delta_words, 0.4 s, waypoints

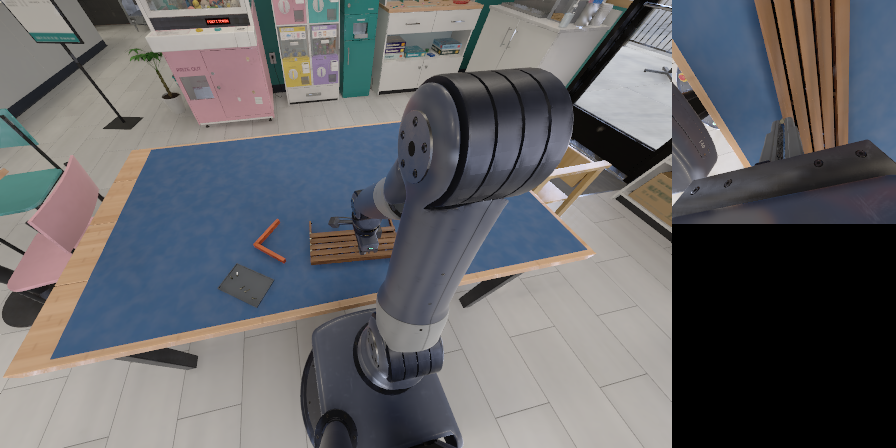R 83 611 359, 3 100 4, -18 -4 98, 6. Base. Camera 687, 0 80 60, 100 0 0

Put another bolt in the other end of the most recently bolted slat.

R right 121 up 5 away 34 tipnear 5 cw 5 tipleft 17 close 1 B500500500
